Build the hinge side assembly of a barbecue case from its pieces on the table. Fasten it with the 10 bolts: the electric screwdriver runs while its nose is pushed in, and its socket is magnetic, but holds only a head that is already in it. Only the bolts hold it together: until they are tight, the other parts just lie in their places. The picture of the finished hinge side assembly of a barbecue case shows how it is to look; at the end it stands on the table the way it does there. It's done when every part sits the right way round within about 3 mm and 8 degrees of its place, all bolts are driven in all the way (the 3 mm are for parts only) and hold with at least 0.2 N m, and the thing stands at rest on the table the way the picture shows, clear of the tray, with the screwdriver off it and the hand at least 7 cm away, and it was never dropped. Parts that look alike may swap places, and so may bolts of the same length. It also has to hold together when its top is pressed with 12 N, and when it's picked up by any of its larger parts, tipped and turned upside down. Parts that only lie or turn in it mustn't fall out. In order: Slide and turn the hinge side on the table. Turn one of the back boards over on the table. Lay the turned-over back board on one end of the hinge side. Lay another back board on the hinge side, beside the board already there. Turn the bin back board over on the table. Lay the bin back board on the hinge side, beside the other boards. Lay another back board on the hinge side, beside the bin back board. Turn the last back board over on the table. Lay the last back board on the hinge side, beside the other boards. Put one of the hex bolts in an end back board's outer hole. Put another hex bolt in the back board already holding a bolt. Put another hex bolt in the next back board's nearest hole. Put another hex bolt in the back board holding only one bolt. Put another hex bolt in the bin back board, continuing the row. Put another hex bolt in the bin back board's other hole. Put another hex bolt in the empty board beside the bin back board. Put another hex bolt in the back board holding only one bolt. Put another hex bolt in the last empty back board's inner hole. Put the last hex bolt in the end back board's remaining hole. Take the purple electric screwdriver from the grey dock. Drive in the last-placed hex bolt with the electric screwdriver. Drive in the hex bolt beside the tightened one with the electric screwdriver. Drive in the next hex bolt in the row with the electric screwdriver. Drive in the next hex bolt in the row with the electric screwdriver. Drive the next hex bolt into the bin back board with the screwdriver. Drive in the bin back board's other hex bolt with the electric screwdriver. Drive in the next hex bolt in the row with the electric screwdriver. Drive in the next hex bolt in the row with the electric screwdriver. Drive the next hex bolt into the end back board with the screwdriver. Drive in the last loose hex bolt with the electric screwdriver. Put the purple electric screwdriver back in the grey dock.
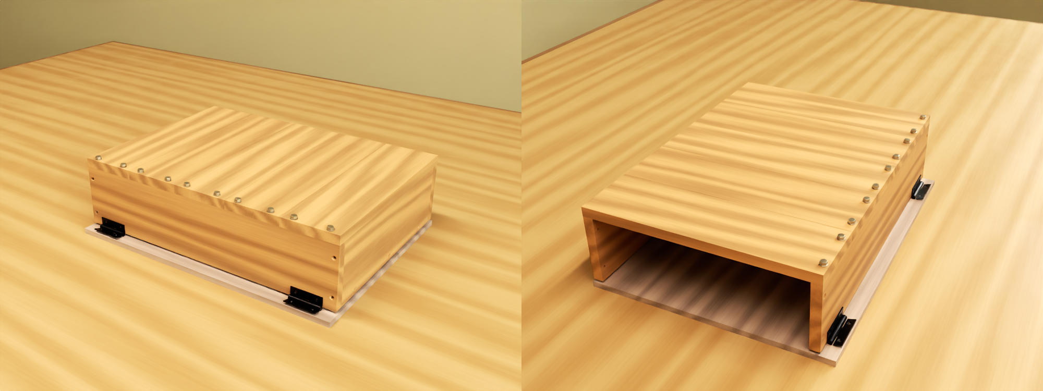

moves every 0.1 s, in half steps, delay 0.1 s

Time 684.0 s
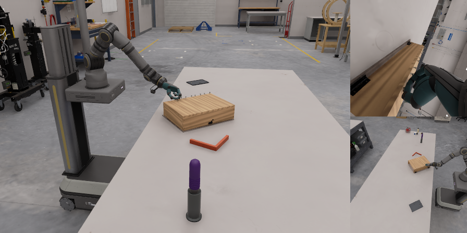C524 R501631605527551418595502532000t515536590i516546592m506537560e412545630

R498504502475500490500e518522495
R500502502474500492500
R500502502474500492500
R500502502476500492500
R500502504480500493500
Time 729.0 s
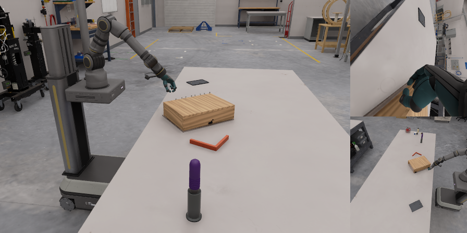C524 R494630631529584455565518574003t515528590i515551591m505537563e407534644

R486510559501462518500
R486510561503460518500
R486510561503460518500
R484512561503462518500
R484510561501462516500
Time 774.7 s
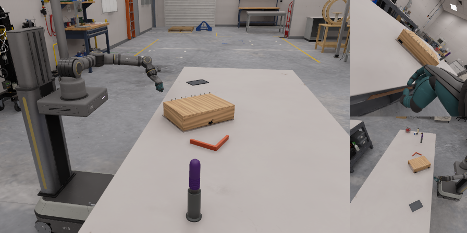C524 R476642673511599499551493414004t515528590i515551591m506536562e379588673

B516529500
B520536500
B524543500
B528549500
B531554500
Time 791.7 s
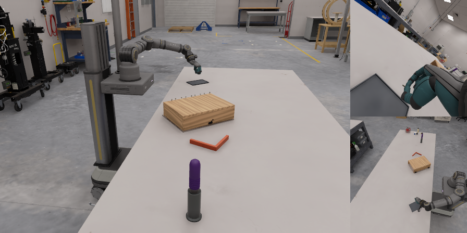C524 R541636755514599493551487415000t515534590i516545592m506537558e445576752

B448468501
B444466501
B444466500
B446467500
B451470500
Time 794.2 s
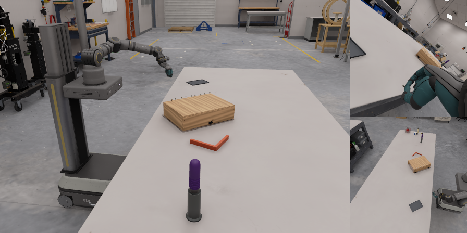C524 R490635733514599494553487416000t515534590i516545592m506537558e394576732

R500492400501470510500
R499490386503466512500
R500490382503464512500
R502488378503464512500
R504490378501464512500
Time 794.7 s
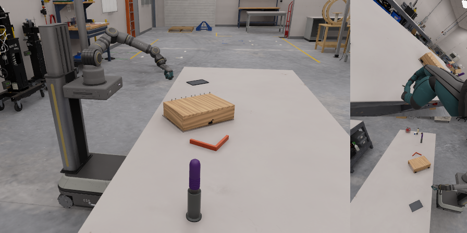C524 R489634710506600498573494432000t515534590i516545592m506537558e392560728

R504490378499464510500
R504490380495464508500
R504488382492464505500
R504488382490462503500
R502490382488462501500
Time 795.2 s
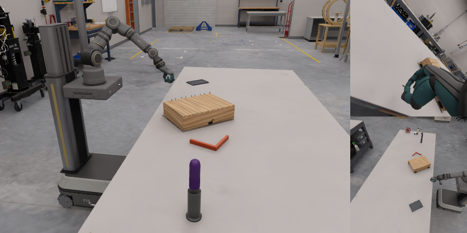C524 R489632684500600496589498455000t515534590i516545592m506537558e400542710

R500492382488464501500
R500492382486464501500
R502490384486464501500
R501488388488464499500
R501488394490466499500
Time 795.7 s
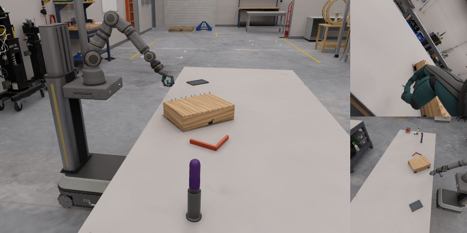C524 R489630657501599486599496483000t515534590i516545592m506537558e406532683

R501488398490468499500
R500490400490470499500
R500492400490470499500
R501492394490468499500
R499490386488466499500
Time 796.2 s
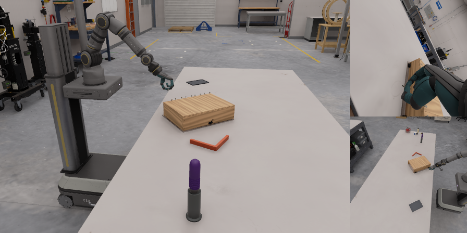C524 R489628635506597478599496509000t515534590i516544592m506537558e403531654

R500490380488464499500
R500490382488464499500
R499492388490468499500
R498494400490470499500
R499500416492474499500
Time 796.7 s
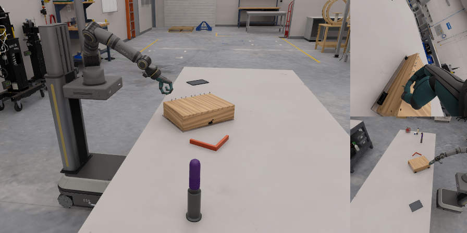C524 R488626609513595471593499536000t515534590i516544592m506537558e392543625

R498506432492480499500
R499516458494488500500
R499524480
R500520496
R500510500500498500500
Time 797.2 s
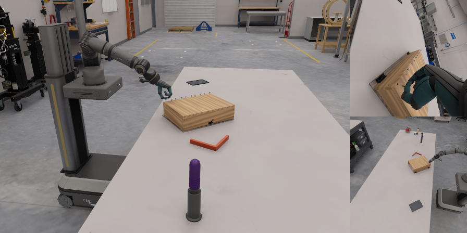C524 R488629597516593468588500547000t515534590i516544592m506537558e388555616

hold
hold
R502498500
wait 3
Rt499501500
hold
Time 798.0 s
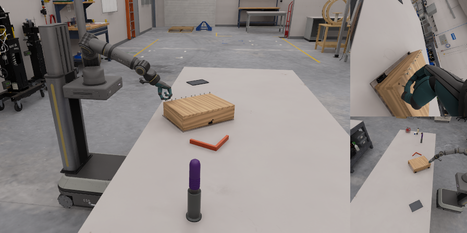C524 R488630597517593469588500548000t515534590i516544592m506537558e388556615

hold
hold
Rt501502499
hold
hold
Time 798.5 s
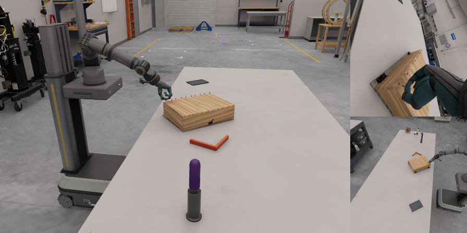C524 R488630597517593469588500548000t514534590i516544592m506537558e388556615

hold
hold
R500500500
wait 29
R500502502506500502500t500501499
R502506502514500507500
R502508502514500507500m500500501
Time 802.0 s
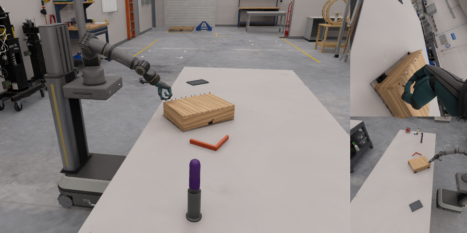C524 R488630597516594469588500548000t515534590i516544592m506537558e388556615

R502506502
R500504502
R498504500i500499500
R498504500m499500501
R500504500
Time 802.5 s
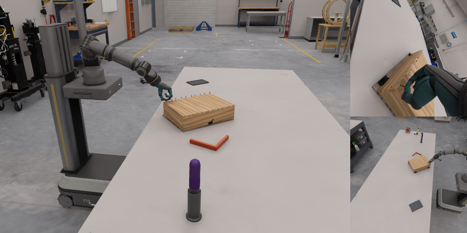C524 R488631598513596475588500548000t515534590i516544592m506536559e390559614

R500502502t500500501i500499499
Rm500500501
hold
hold
R500500500498500500500
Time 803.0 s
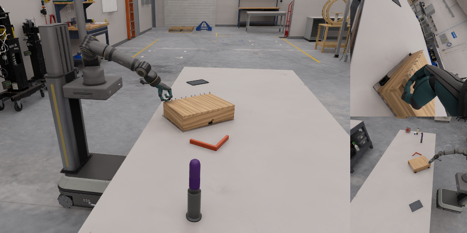C524 R488632598513596475588500548000t515534590i516545592m505536560e389559614

R500500502494500498500t500501500
R500500502490500493500
R500498502485500491500
R498498504481500489500
R498498506479500489500
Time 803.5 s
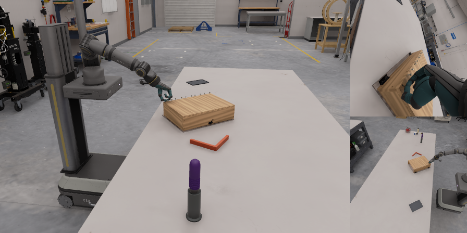C524 R488632598516594470588500547000t514534591i516544592m505536560e389557615

R498500504477500486500
R500500504477500486500
R500500504475500486500
R498500506475500486500
R498500506475500486500
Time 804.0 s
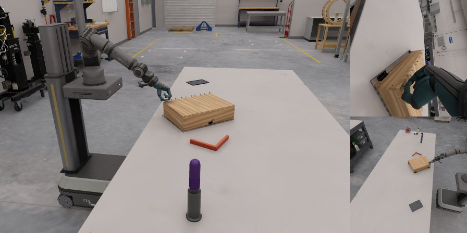C524 R488632598525585454588500547000t514534591i516544592m505536560e389549620

R498500504477500486500
R500500502477500486500
R498500502477500486500
R498500502475500486500
R498500502475502488500
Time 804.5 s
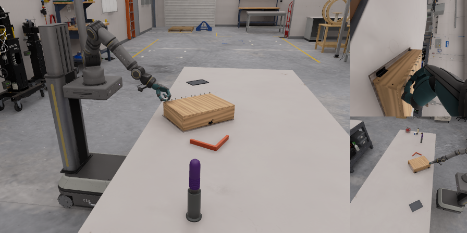C524 R488632599534572439588499548000t514534591i516544592m505536560e397541630

R500500502475502488500
R500500504475500486500
R498502504477500486500i500499499
R498502502479500489500
R498504502481500491500
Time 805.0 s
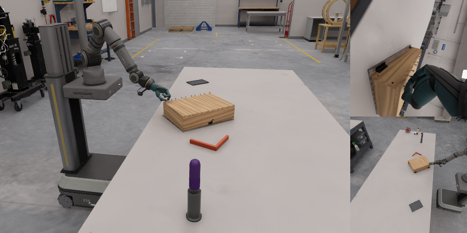C524 R488631599540554426588499548000t514534591i516544592m505536560e403540636

R500502502483500491500
R500502502486500493500
R500500500492502495500
R500502502496500498500
Ri500499500
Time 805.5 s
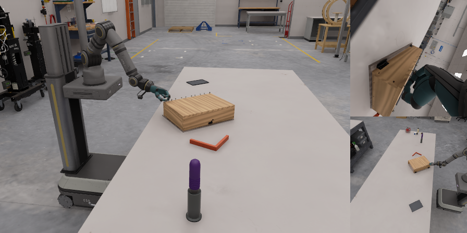C524 R487631599543543420588500547000t514534591i516544591m505536560e406542637

R500500500
hold
hold
hold
hold
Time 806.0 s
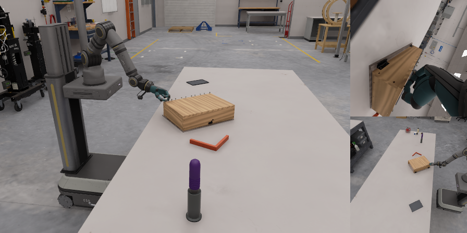C524 R487631599543542420588500547000t514534591i516544592m505536560e406542636

hold
Rt500500499i500499500
Rt500499500i500501500
Rt500498500i500502500
Rt500497500i500503500
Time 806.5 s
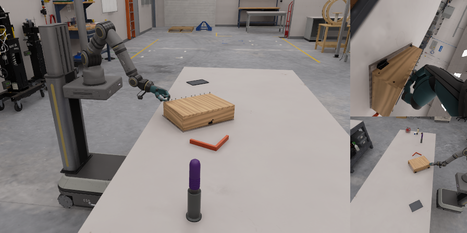C524 R487631599543542420588500547000t514534590i516544592m505536560e406542636

Rt500498500i499503500
Rm500500501
Rm500500502
Rt500496500i499504500
hold
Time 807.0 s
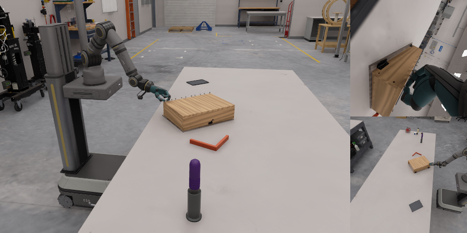C524 R487631599543542420588500547000t514532590i515547592m505536561e406542636

hold
hold
Ri500501500
hold
R498496504504500502500
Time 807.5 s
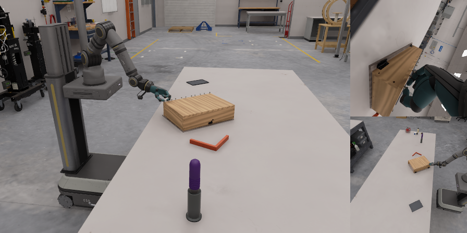C524 R487631599543542420588500547003t514528590i515551592m505536562e406542636

R493490512512500507500
R491484513521500511500
R495480508531500516500
R500480500537500520500
R504480496539500523500
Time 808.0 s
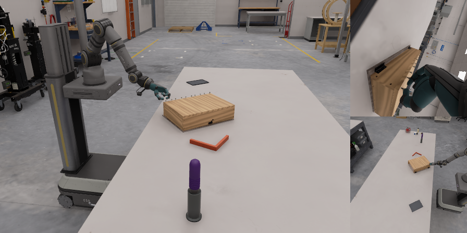C524 R486630601540553426588499547003t514528590i515552592m505536562e402538638

R502482494537500520500
R503484492533500518500
R501486492525500514500
hold
hold
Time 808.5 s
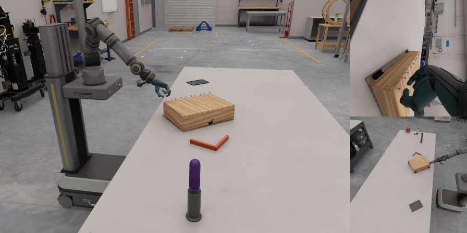C524 R486626601531576443588500547003t514528590i515552592m505536562e392539631

R502500500
R502500500500500500500
hold
hold
hold
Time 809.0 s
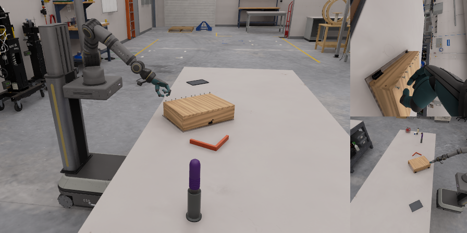C524 R486626601530578445588500547003t514528590i515552592m505536562e391540629

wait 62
Rt504501501i500501500m500500501
Rt518509502i501505499m499503508
Rt534522497i502510498m499512520
Rt537535486i503511497m499526527
Rt525543475i503509497m500526522
Rt508536477i503508498m500523512
